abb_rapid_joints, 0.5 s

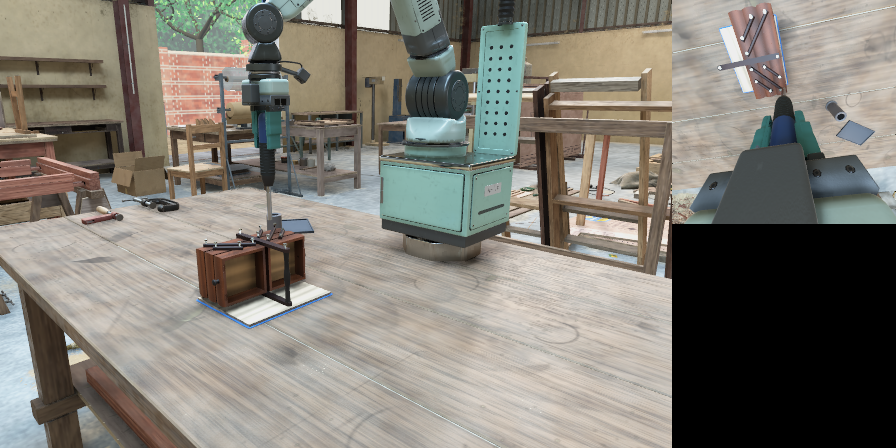R joints -4 24 -25 110 13 49 -28, 422 -150 294, 0 0 -100, 1 -100 0, 31. Camera 1030 668 389, -68 -69 -26, -71 70 -1
MoveAbsJ [-4.2,23.7,-25.0,109.9,12.9,49.1,-28.4], vmax, fine, tool0;
g_MoveTo 31.1;

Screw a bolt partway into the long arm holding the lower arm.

MoveAbsJ [-3.6,24.2,-24.9,108.9,13.0,49.7,-29.2], vmax, fine, tool0;
g_MoveTo 0.4;
